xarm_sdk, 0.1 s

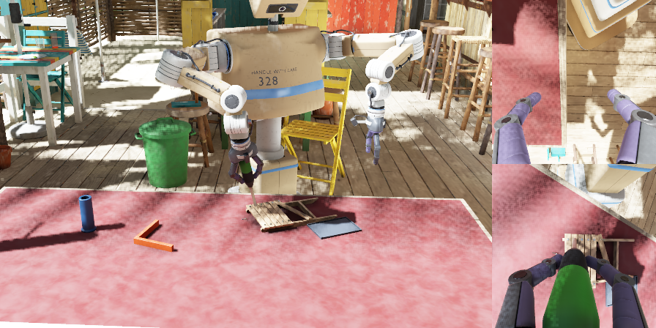R 324 -260 150, -27 31 -91, 17 95 28, 28, tips 0 -23 146, 0 22 146. L 345 234 151, 0 0 -100, -89 45 0, 100, tips 0 58 146, 0 -58 147. Base. Camera 1710 -998 828, -82 43 -37, 46 89 0
right.set_servo_cartesian([324.1, -260.2, 150.0, 163.2, -17.8, 174.9])
right.set_gripper_position(190)
right.move_thumb(0.0, -22.7, 145.5)
right.move_index(0.0, 22.0, 145.8)
left.set_servo_cartesian([345.2, 234.2, 151.4, -180.0, 0.1, -116.8])
left.set_gripper_position(671)
left.move_thumb(0.0, 58.5, 146.4)
left.move_index(0.0, -57.7, 146.9)
base.move(0.0, 0.0, 0.0)

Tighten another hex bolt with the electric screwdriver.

right.set_servo_cartesian([321.9, -256.5, 159.8, 164.5, -16.9, 174.6])
right.set_gripper_position(88)
right.move_thumb(0.0, 4.5, 133.2)
right.move_index(0.0, -16.9, 124.8)
left.set_servo_cartesian([344.8, 234.5, 151.5, -179.9, 0.1, -116.8])
left.set_gripper_position(673)
left.move_thumb(0.0, 58.6, 146.4)
left.move_index(0.0, -58.0, 146.9)
base.move(0.0, -0.1, 0.0)
